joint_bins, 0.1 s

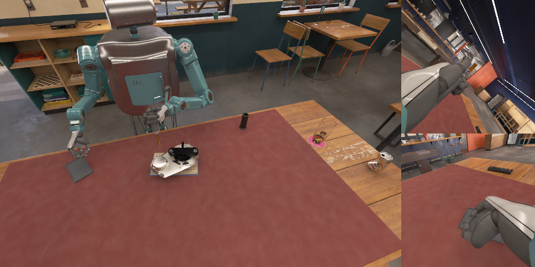R joints -26 14 24 132 22 -56 71, 364 -365 81, 52 47 -71, 50 -84 -20, 0, tips 18 41 106, 19 53 108, 7 45 63. L joints 29 20 -40 118 29 -20 94, 471 -55 355, 3 -99 13, -99 -4 -10, 0, tips 66 -94 80, 21 -41 75, 5 -42 75. Torso joints 311. Base. Camera 1105 17 850, -67 21 -71, 29 96 1

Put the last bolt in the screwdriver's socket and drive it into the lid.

126 130 125 125 142 142 123 0 128 128 128 128 128 128 128 128 128 130 121 127 128 125 124 128 0 128 128 128 128 128 128 128 128 128 128 128 128 128
